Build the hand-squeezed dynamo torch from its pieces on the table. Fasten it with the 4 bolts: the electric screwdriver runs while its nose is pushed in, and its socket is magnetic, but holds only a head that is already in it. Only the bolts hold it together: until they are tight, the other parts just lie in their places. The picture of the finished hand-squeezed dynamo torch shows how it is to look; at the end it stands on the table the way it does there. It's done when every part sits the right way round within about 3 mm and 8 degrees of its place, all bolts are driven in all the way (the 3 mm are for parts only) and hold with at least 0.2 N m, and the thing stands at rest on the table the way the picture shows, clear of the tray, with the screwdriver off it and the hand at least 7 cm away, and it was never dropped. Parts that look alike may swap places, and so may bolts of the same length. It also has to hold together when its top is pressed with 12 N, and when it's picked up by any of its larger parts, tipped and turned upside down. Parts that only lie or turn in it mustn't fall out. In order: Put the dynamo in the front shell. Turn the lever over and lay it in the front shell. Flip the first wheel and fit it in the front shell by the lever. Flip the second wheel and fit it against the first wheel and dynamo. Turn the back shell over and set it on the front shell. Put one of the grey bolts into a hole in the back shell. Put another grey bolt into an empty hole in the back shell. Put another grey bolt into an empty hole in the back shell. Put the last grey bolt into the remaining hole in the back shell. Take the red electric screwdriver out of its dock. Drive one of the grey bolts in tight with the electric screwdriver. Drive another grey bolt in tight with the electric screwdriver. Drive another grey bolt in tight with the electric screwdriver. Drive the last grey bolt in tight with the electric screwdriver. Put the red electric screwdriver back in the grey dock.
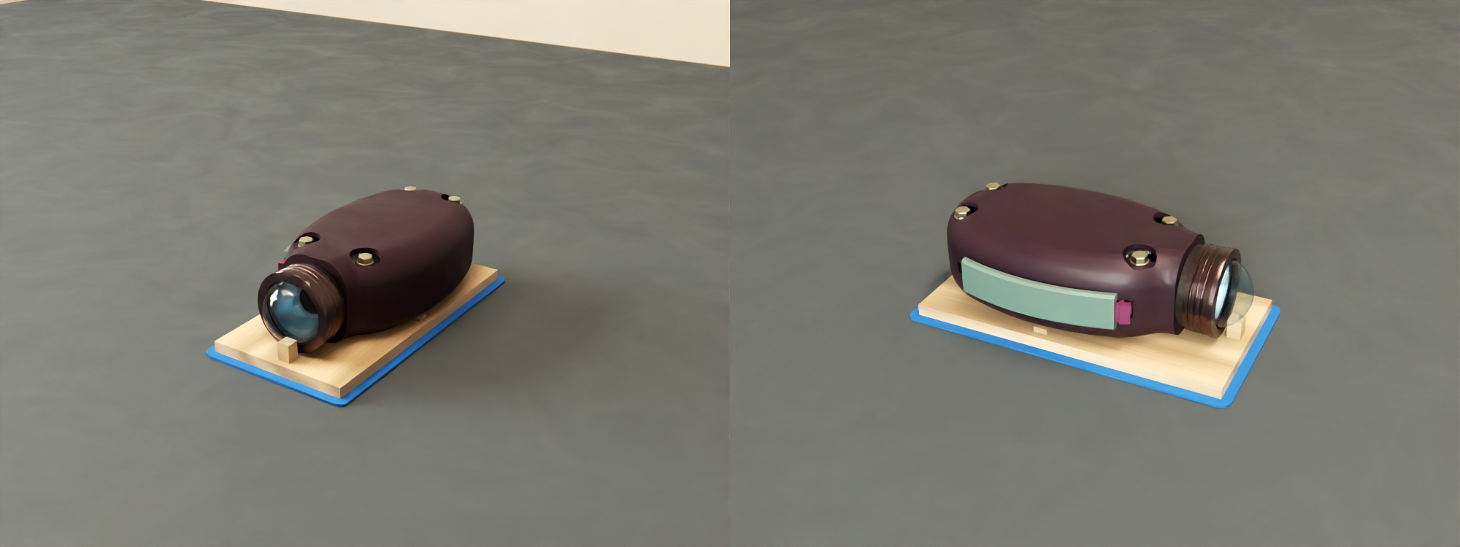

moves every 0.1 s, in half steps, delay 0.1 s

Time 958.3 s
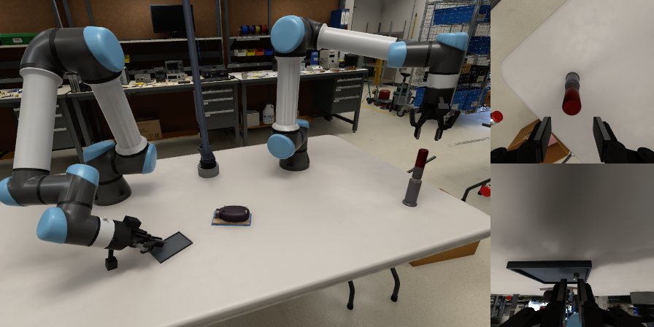C525 R427637410556564552431501573012 L647577460501600500407501538048

R504500496500482500500
R504502496500482500500
R504502497500482500500
R504500497502484501500
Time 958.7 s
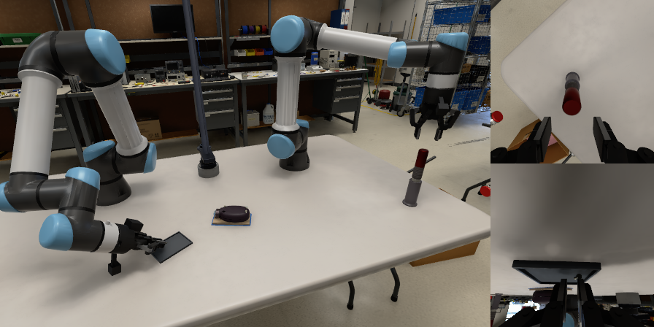C525 R428637409549564558423501564012 L647577460501600500407501538048

R504500497502488501500
R503500499500490500500
hold
hold
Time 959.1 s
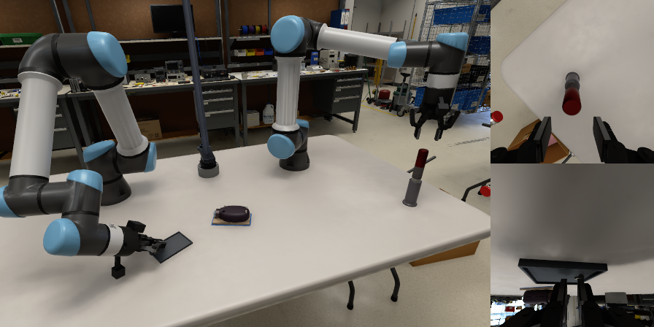C525 R429637408543564564417501555012 L647577460501600500407501538048

hold
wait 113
R500498500
R500496500
R497494501
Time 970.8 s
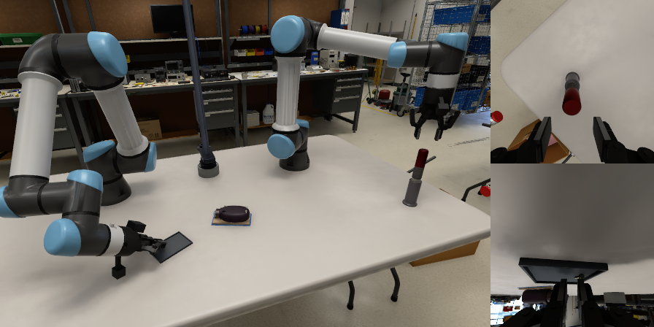C525 R429637408543564564417501555012 L647577460501600500407501538048

R495494506
R493496510
R492500512
R494504508
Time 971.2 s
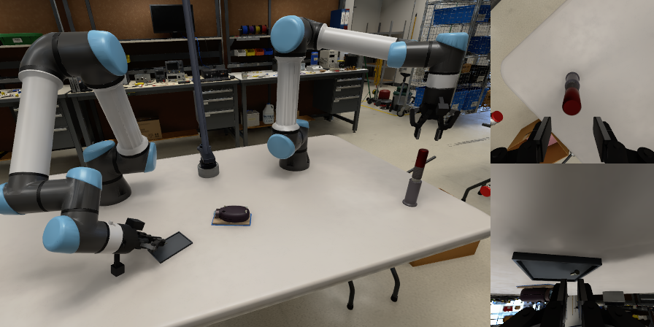C525 R427636410543564564417501556012 L647577460501600500407501538048

R498506504
hold
R503504499
R504504496
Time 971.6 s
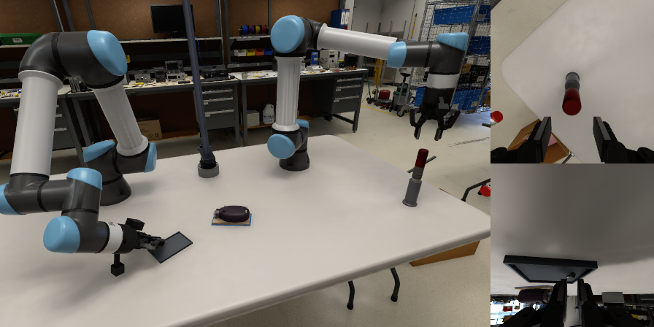C525 R427637411543564564417501556012 L647577460501600500407501538048

R504502496
R504500496
R504502496
R506502496
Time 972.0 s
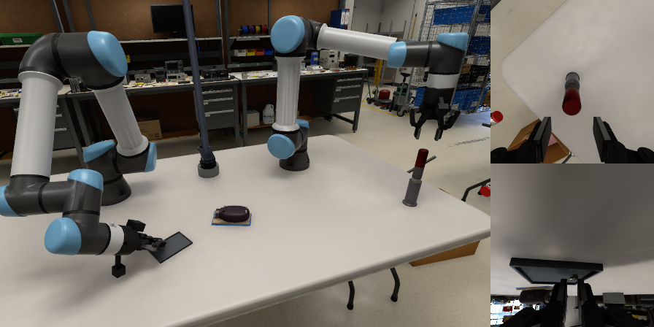C525 R428637410543564564417501555012 L647577460501600500407501538048

R506502496
R504500496
R504500497
hold
